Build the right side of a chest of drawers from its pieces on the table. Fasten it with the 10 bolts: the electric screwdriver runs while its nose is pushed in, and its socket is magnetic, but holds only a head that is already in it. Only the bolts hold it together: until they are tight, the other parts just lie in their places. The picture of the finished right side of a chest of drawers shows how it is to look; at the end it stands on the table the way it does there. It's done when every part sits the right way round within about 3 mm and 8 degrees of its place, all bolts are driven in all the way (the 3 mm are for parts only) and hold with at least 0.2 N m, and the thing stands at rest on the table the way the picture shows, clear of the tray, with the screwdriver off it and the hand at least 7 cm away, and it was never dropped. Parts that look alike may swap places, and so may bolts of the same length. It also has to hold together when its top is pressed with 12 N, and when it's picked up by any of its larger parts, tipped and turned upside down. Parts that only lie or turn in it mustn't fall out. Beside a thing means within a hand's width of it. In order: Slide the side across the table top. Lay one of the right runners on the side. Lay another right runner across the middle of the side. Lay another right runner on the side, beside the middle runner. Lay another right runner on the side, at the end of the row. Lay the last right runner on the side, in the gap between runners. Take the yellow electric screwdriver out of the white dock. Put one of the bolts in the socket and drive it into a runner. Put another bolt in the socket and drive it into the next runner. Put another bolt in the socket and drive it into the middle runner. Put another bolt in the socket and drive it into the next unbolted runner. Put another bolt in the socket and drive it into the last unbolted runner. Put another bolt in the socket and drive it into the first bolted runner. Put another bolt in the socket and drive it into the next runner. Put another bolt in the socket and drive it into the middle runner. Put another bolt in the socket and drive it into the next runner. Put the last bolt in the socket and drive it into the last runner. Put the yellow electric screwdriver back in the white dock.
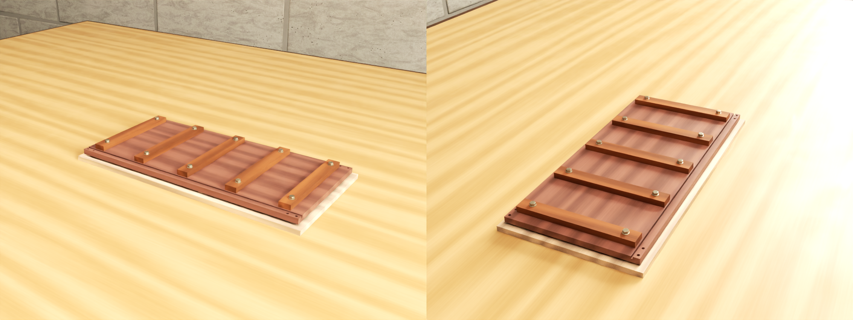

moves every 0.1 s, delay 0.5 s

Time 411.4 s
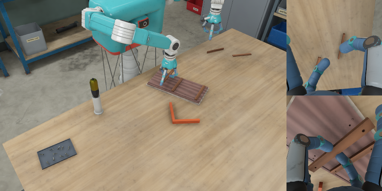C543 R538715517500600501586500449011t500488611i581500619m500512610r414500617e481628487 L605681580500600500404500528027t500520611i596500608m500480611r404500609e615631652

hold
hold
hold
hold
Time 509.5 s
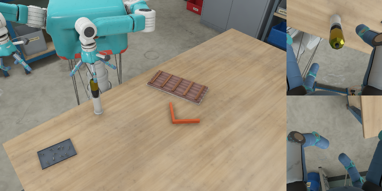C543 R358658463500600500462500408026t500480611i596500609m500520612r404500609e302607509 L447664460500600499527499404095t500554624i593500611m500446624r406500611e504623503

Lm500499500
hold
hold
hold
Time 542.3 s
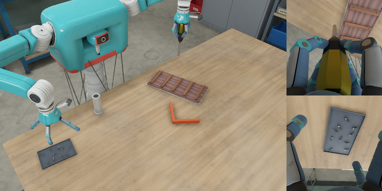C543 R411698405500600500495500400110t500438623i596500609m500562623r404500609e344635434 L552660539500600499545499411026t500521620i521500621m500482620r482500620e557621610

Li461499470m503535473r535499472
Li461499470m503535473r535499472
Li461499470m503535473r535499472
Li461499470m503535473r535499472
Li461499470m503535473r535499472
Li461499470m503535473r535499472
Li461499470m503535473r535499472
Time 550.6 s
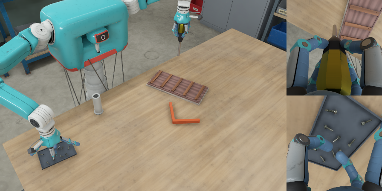C543 R409719396500600500476500597012t500487611i593500611m500513611r404500609e349643431 L552660539500600499545499411026t500521620i521500621m500482620r482500620e558620611

R499504501 Lt501478487m504534473
R499503501 Lt501478487m504534473
R499502500 Lt501478487m504534473
R500502500 Lt501478487m504534473
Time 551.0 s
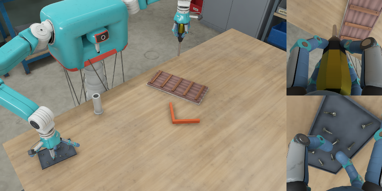C543 R408721396500600500474499597012t500487611i593500611m500513611r404500609e349644431 L552660539500600499545499411026t500521620i521500621m500482620r482500620e558620611

Lt501478487m504534473
R500500501 Lt501478487m504534473
R499500500 Lt501478487m504534473
R499500500 Lt501478487m504534473
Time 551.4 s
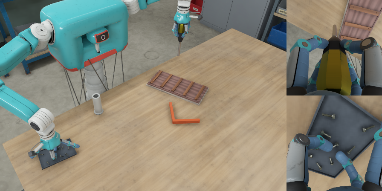C543 R407723396499600500473499596012t500487611i593500611m500513611r404500609e349645431 L552660539500600499545499411026t500521620i521500621m500482620r482500620e558620611

R499500500 Lt501478487m504534473
R499499500 Lt501478487m504534473
Lt501478487m504534473
Lt501478487m504534473
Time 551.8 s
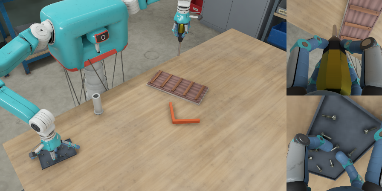C543 R408725396500600500473499596012t500487611i593500611m500513611r404500609e349646431 L552660539500600499545499411026t500521620i521500621m500482620r482500620e558620611

Rt500499501 Lt501478487m504534473
Rm500500501 Lt501478487m504534473
Lt501478487m504534473
Lt501478487m504534473
Lt501478487m504534473
Rt500499501 Lt501478487m504534473
R499499501 Lt501478487m504534473
Lt501478487m504534473
R499500502 Lt501478487m504534473
R498501502500499500500t500499501 Lt501478487m504534473
Rm500501501 Lt501478487m504534473
R499501501500500500500t500503501i503500497m500496501 Lt501478487m504534473
R499501501t500504500m500495500 Lt501478487m504534473
Rt500505500 Lt501478487m504534473
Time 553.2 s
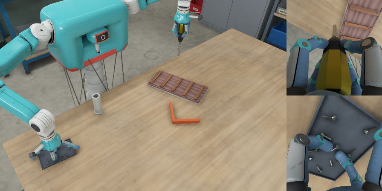C543 R408725396500600500473500596011t500487611i593500611m500512611r404500609e349646431 L552660539500600499545499411026t500521620i521500621m500482620r482500620e558620611

Rt500505500m500495500 Lt501478487m504534473
Rt500504501m500496501 Lt501478487m504534473
Rm500498501 Lt501478487m504534473
Rt500500499i503500497m500498498 Lt501478487m504534473
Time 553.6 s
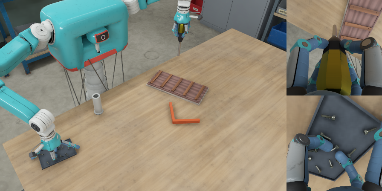C543 R407725396500600500473500596010t500488611i593500611m500511611r404500609e349646431 L552660539500600499545499411026t500521620i521500621m500482620r482500620e558620611

Rt500502497i501500499m500496496r503500502 Lt501478487m504534473
Ri499500501r505500504 Lt501478487m504534473
R499499501t500503498i497500502m500495497r505500504 Lt501478487m504534473
R499496501t500503499i497500502m500497499r505500504 Lt501478487m504534473
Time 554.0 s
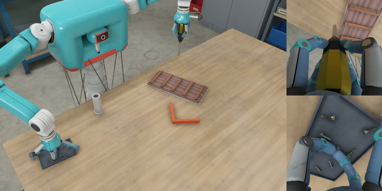C543 R407725397500600500473500596000t500494611i593500612m500506611r404500609e349646431 L552660539500600499545499411026t500521620i521500621m500482620r482500620e558620611

R499493501t500502500i499500501m500498500r505500504 Lt501478487m504534473
R500489501i498500502 Lt501478487m504534473
R500487501m500497498r502500501 Lt501478487m504534473
R501487500i501500499r500500499 Lt501478487m504534473
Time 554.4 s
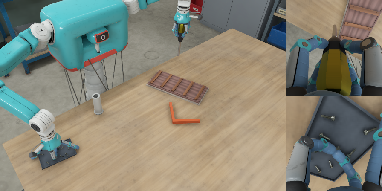C543 R407725397500600500473500596000t500494610i591500613m500505610r407500611e349646431 L552660539500600499545499411026t500521620i521500621m500482620r482500620e558620611

R500489500r500500499 Lt501478487m504534473
R499492500r501500500 Lt501478487m504534473
R499495500i499500500 Lt501478487m504534473
Ri498500501r500500501 Lt501478487m504534473
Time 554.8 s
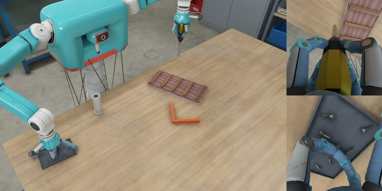C543 R407723397499600500473500596000t500494611i589500614m500505611r412500615e348645431 L552660539500600499545499411026t500521620i521500621m500482620r482500620e557620611

Ri497500502 Lt501478487m504534473
Lt501478487m504534473
Lt501478487m504534473
Rr499500499 Lt501478487m504534473
